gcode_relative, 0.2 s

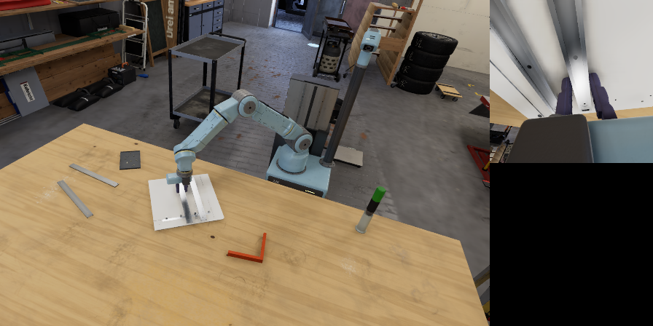R 503 -412 781, 1 1 -100, 62 -79 0, 24. Base. Camera 1409 64 1691, -79 -19 -58, -32 94 12

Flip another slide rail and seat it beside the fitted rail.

G91 G1 X0.5 Y-0.6 Z-1.0 A0.0 B0.0 C0.0 S0.0
